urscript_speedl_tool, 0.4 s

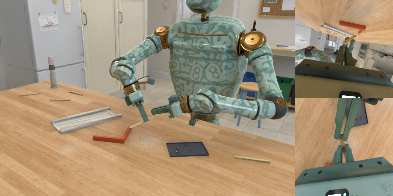R -5 431 966, 40 90 -15, 7 -19 -98, 11. L 34 400 968, -87 35 35, -37 2 -93, 6. Base. Camera 1286, 0 33 94, 100 -1 0

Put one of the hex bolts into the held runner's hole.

speedl(in_tool([0.000, 0.000, 0.000, 0.00, 0.00, 0.00]), a=5) # right
rq_move(255) # right
speedl(in_tool([0.002, -0.009, 0.000, 0.00, 0.00, 0.00]), a=5) # left
rq_move(255) # left
set_base([0.000, 0.000, 0.000])
